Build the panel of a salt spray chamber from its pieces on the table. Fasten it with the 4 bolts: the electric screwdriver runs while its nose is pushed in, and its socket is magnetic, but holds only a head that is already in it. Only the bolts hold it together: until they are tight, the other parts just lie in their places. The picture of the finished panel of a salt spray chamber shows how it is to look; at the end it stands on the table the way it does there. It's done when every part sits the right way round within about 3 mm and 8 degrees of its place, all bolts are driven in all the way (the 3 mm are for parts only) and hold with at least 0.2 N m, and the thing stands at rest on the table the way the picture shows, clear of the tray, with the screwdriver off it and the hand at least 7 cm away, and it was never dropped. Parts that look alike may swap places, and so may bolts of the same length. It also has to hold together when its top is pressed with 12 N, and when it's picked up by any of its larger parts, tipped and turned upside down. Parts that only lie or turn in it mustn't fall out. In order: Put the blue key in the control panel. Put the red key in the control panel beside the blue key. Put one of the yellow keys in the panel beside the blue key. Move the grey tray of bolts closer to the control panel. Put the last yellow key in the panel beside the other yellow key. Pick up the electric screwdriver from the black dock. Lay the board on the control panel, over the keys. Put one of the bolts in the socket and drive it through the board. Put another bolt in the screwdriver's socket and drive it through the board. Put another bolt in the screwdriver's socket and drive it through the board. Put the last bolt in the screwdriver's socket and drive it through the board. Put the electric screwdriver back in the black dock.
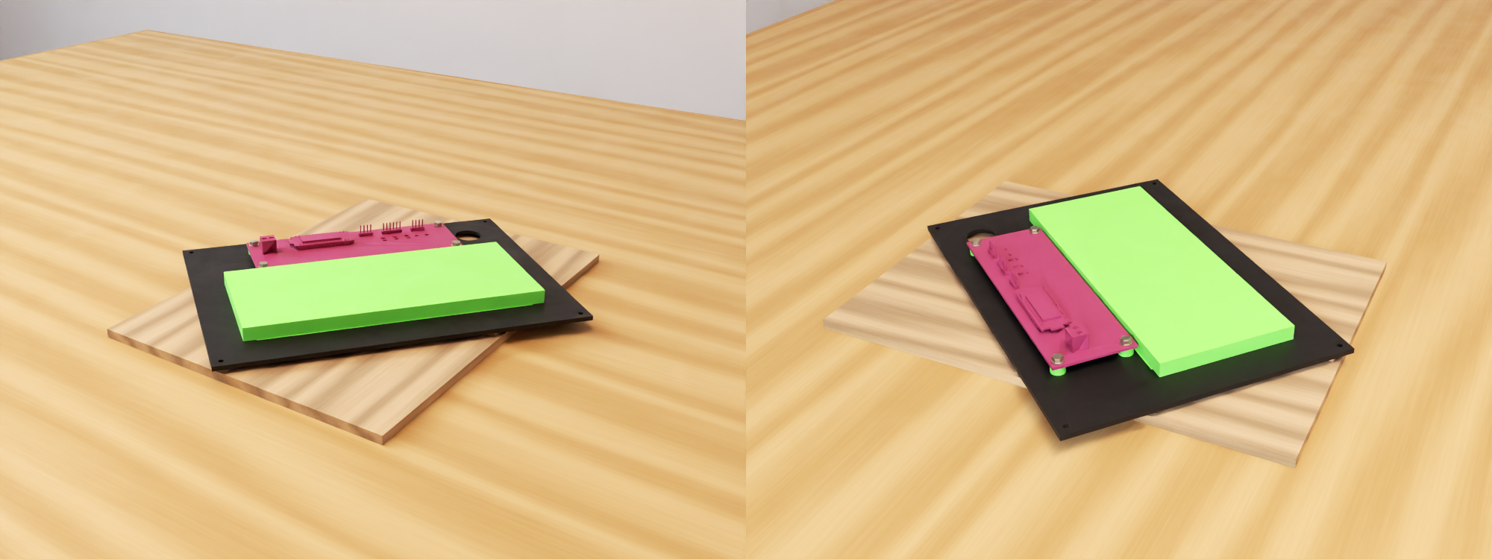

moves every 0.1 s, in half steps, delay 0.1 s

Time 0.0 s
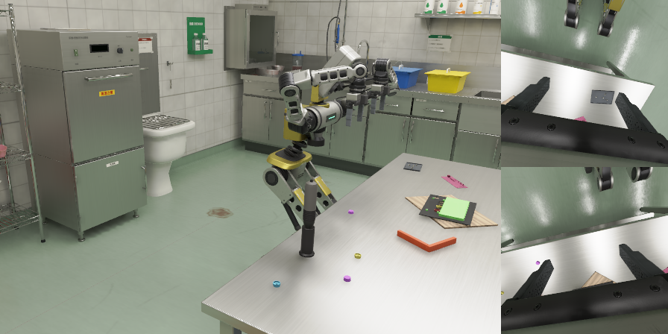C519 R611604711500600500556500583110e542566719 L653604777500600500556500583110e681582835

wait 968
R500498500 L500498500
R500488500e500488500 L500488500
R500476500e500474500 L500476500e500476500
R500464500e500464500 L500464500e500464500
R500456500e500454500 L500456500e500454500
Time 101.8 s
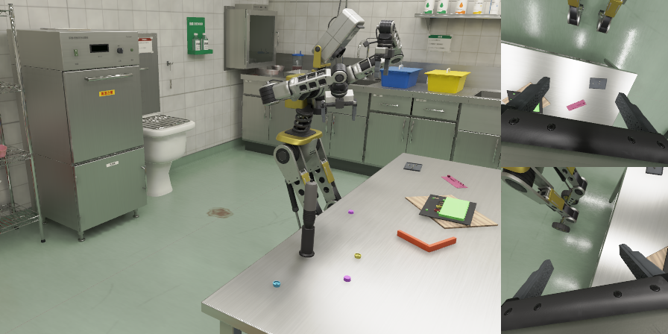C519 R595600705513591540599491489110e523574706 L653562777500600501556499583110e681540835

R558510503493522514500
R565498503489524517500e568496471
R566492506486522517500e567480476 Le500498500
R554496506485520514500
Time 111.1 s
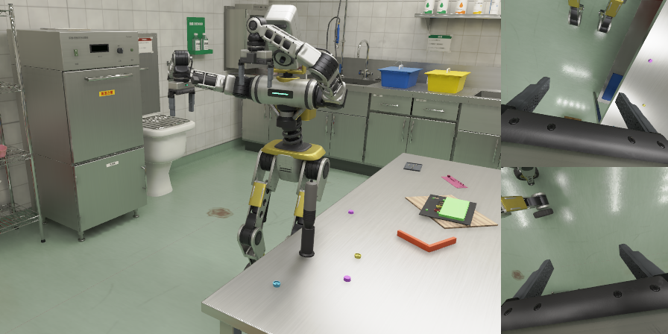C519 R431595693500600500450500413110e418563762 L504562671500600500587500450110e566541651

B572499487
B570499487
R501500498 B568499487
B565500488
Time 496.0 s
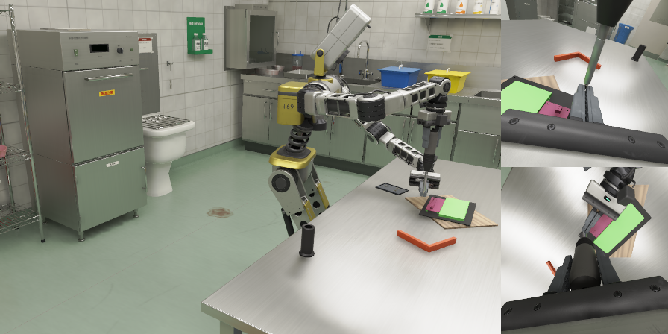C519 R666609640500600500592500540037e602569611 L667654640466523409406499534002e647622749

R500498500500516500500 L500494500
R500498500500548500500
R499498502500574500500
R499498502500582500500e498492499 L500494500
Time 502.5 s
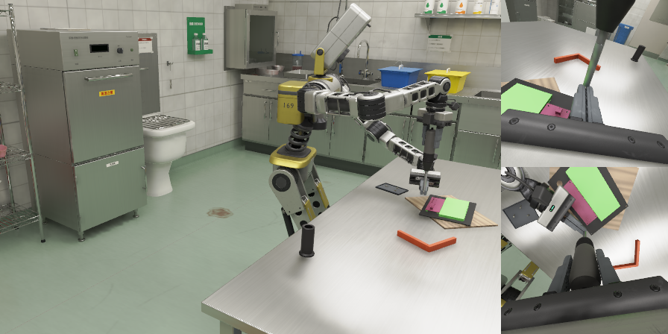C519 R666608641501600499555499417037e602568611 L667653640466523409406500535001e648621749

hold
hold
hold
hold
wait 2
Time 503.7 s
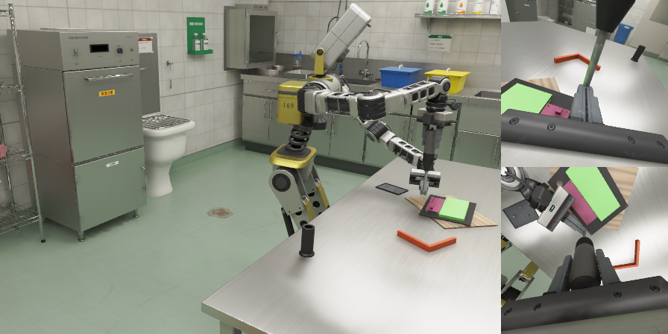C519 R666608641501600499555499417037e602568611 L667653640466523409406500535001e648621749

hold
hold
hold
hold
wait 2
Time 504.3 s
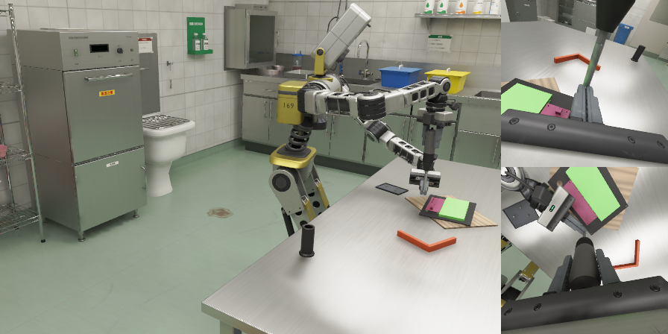C519 R666608641501600499555499417037e602568611 L667653640466523409406500535001e648621749

hold
hold
hold
hold
hold
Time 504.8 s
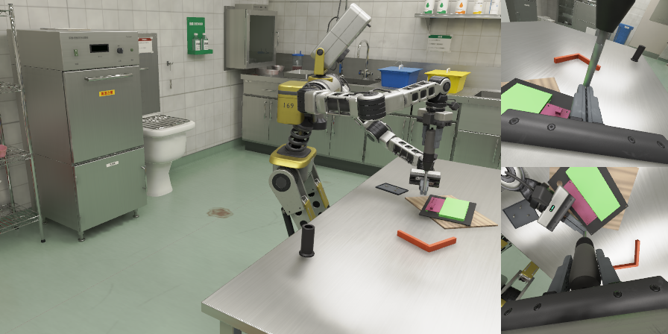C519 R666608641501600499555499417037e602568611 L667653640466523409406500535001e648621749

hold
hold
hold
hold
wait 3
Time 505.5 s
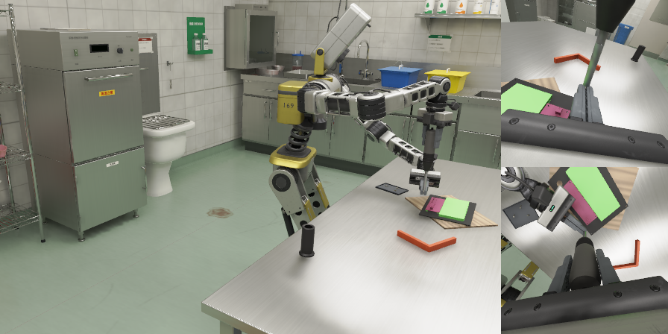C519 R666608641501600499555499417037e602568611 L667653640466523409406500535001e648621749

hold
hold
hold
hold
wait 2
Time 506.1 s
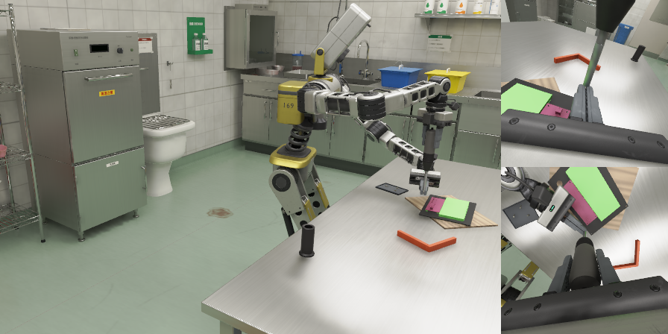C519 R666608641501600499555499417037e602568611 L667653640466523409406500535001e648621749

hold
L500500500500500500514
L500500500500500500509
hold
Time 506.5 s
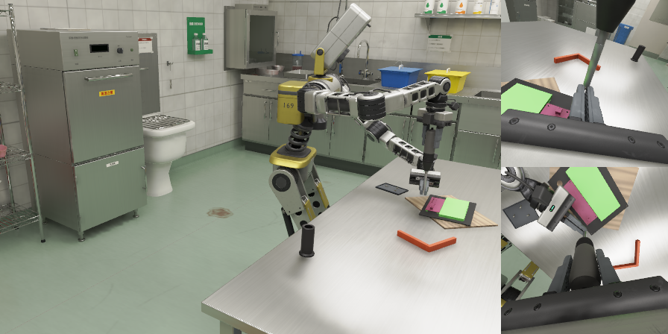C519 R666608641500600499556499417037e602568611 L667653640466523409406500535014e648621749

hold
hold
L500502500
L501504503
L502502508
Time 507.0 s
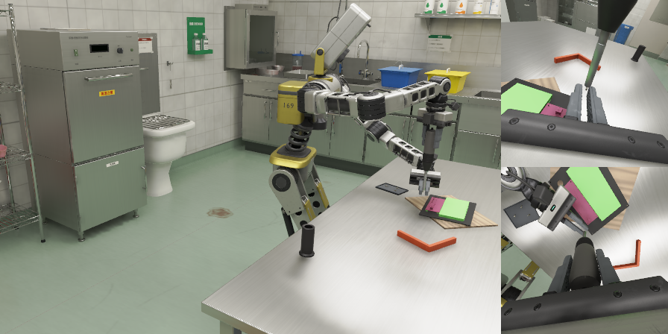C519 R666608641500600500555500417037e602568611 L667653640466523409406500535010e648621749

L504500519502500501500
L510498531504498501500
L517502538518496502500
L521510536540492505500
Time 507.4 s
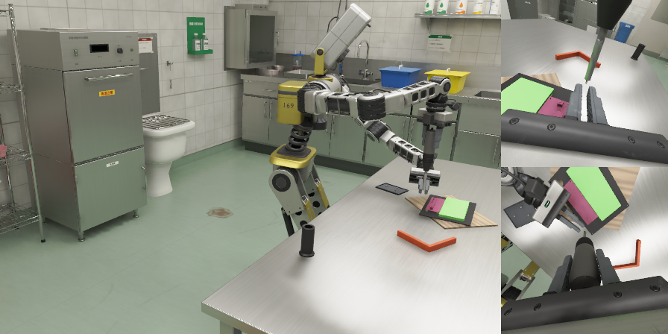C519 R666608641500600500555500417037e602568611 L668654645467526409406498534010e649622753

L523516530557488505500
L524518529563486504500
L524518529563482504500
L525518531563480504500
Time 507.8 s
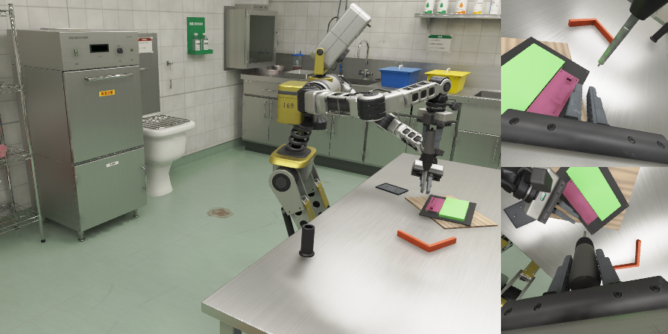C519 R666608641500600500555500417037e602568611 L674658652474564427403482518010e661606757

L524516533562476501500
L526516532562474498500
R501500498 L526514532559472494500
R507508497 L525512534557470491500
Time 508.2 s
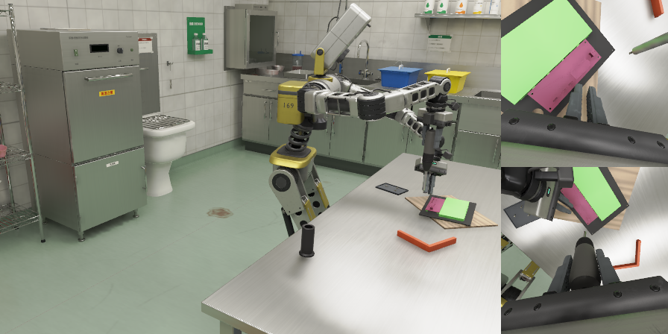C519 R666608641500600500555500417037e602568611 L679661659484588455402479494010e663595750

R512522496 L530508535551466486500
R517540492 L534506528541460479500
R518548491 L537504513520456475500
R512542493 L534502489486460471500
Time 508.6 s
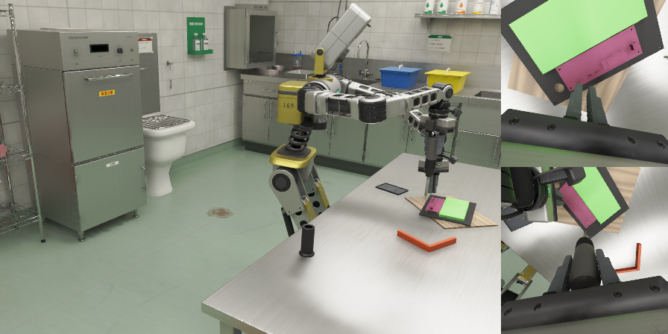C519 R669615639500600500555500417037e603570611 L686663665503599485407498463010e660587739

R506530499 L530498474460466470500e527490542
R502516501e500502500 L526494469449470472500
R500508500 L522498471454476478500
L514508480469484486500
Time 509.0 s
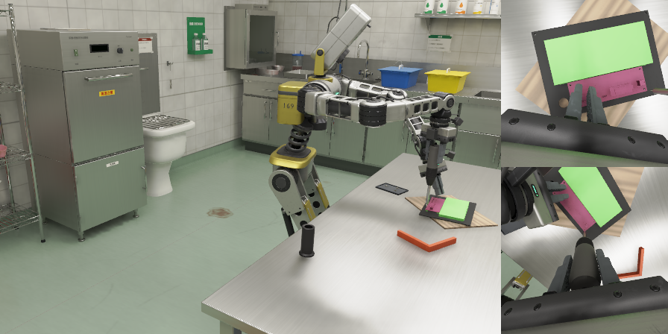C519 R671621639500600500556500417037e604573612 L692662660530588463420503440010e663584744

L507518490483492493500
L503514495
R500496500 L503508499
hold
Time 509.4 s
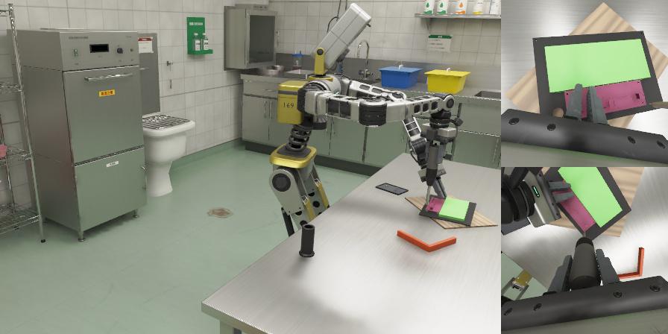C519 R671622639500600500555500417037e604573612 L694665658536582456423500436010e664587746

hold
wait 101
R502500501
R503504502
R502506504
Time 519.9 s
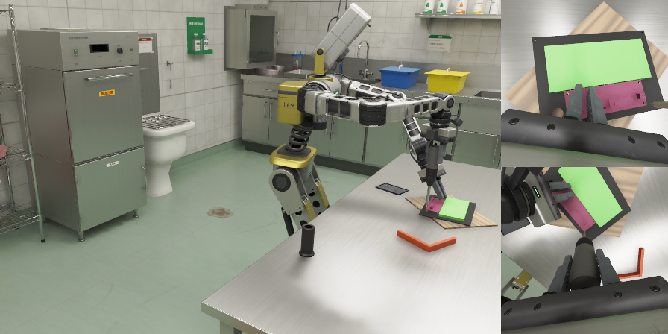C519 R671622639500600500555500417037e604573612 L694665658536582456423500436010e663587745

R502504504
R502504501
R502504501
R500502500
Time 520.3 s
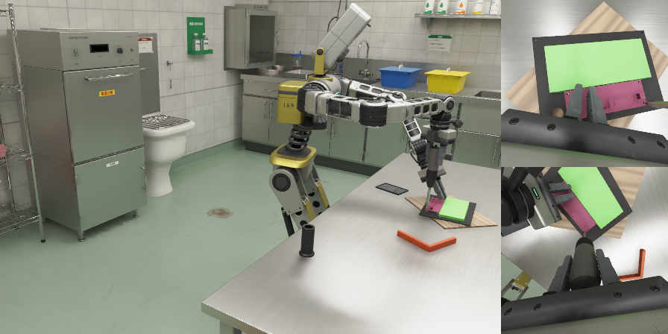C519 R671624639500600500555500417037e604574612 L694665658536582456423500436010e663587745

R498502499
R498500499
hold
hold
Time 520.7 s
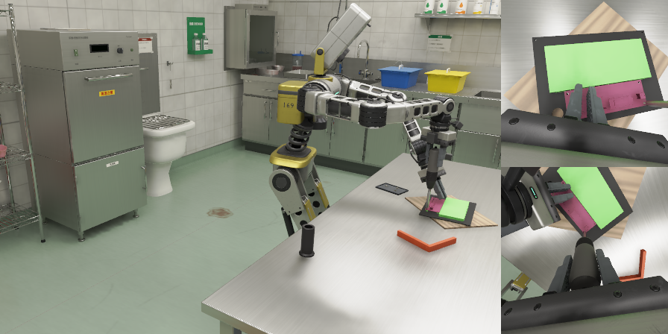C519 R671625639500600500555500417037e604574612 L694665658536582456423500436010e663587745

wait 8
R499494502
R499490502
R501488503
R502492501
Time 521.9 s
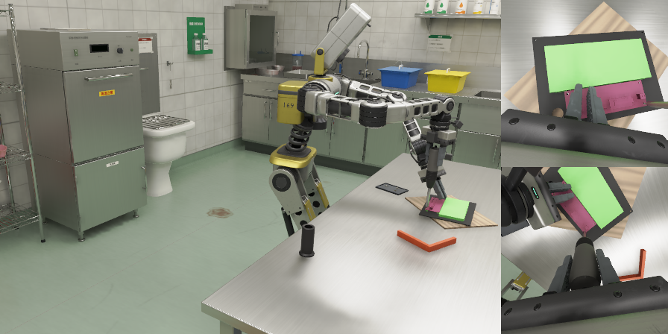C519 R671624639500600500555500417037e604574612 L694665658536582456423500436010e663587745

hold
R500500500
R500502500
R500504500
R500502500
